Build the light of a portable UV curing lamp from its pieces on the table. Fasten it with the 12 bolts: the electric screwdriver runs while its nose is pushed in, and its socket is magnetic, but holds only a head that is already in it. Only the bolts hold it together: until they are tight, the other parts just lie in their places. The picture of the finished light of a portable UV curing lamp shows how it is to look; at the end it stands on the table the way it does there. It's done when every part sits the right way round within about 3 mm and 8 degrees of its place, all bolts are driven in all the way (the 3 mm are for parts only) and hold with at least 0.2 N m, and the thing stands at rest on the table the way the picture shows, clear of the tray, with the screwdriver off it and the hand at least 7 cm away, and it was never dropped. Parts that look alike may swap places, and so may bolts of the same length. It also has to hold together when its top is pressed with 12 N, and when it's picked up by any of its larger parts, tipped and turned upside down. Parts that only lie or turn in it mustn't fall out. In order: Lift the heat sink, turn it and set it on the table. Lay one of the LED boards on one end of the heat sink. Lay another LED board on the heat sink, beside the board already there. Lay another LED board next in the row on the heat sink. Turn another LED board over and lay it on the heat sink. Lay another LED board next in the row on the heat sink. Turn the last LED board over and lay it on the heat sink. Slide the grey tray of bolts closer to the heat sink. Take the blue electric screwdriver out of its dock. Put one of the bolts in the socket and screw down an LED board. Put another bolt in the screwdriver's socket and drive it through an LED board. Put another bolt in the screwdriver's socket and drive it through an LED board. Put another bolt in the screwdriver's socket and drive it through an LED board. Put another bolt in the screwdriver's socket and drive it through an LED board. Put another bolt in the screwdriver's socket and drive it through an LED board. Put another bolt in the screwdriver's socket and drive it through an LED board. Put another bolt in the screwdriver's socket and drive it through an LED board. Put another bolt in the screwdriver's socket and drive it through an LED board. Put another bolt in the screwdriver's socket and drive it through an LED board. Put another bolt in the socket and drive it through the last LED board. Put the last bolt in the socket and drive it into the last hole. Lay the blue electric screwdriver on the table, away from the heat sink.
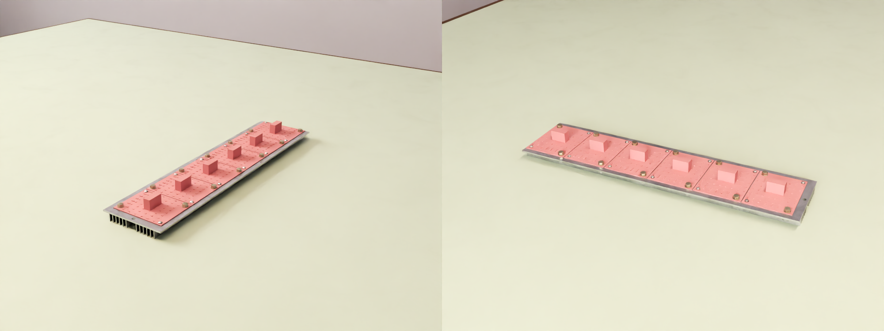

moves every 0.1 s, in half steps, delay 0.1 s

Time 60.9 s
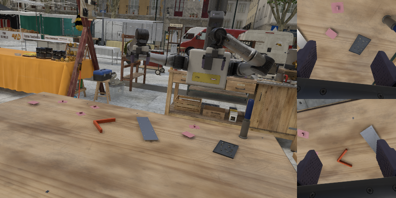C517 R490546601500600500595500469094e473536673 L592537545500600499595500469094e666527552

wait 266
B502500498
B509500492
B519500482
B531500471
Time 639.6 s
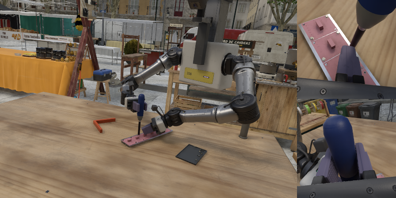C517 R499586494549497413413500451031e475585617 L503619496413549494494501600000e607566459

R497498505
R498500504
hold
R499502502
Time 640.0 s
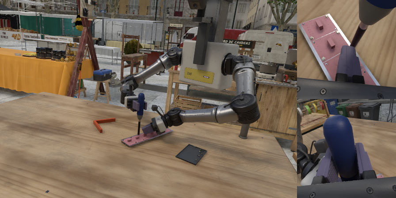C517 R499585495548497413413500451031e474585617 L503619496413549494494501600000e607566459

R499504502
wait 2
R501506503
hold
R499506506
R497504505
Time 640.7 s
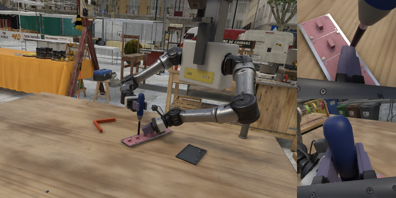C517 R499585495548497413413500452031e474585617 L503619496413549494494501600000e607566459

R495504504
R496504500
R496506498
R501506498
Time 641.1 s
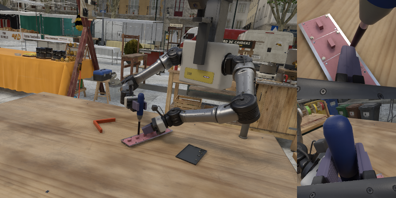C517 R499585495549497413413501451031e475585617 L503619496413549494494501600000e607566459

R504504502
R503504504
R499506506
hold
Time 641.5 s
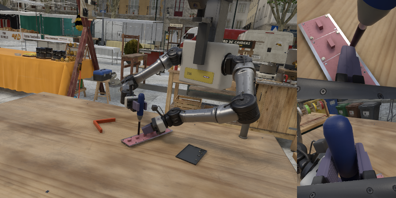C517 R499585494548497413413500452031e474585617 L503619496413549494494501600000e607566459

R498508504
R499510502
R501510503
R503510504
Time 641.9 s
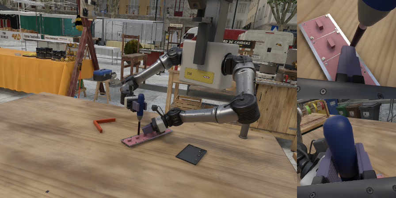C517 R499586494548497413413501451031e475585617 L503619496413549494494501600000e607566459

R503512504
hold
hold
hold
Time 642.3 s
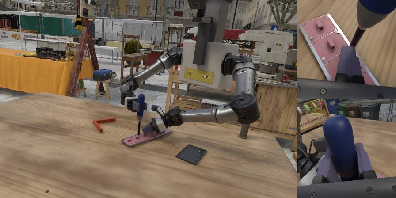C517 R499586494548497413413500451031e475586617 L503619496413549494494501600000e607566459

R502512505
hold
hold
hold
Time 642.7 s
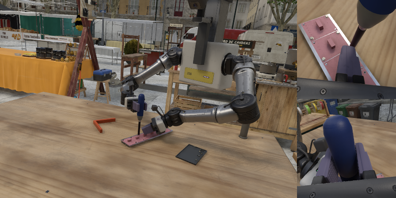C517 R499586494548497413413500452031e475586617 L503619496413549494494501600000e607566459

R500514504
hold
hold
hold
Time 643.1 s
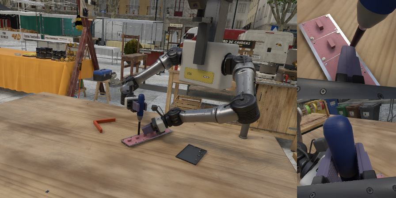C517 R499586494549497413413500451031e475586617 L503619496413549494494501600000e607566459

hold
hold
hold
R501516503
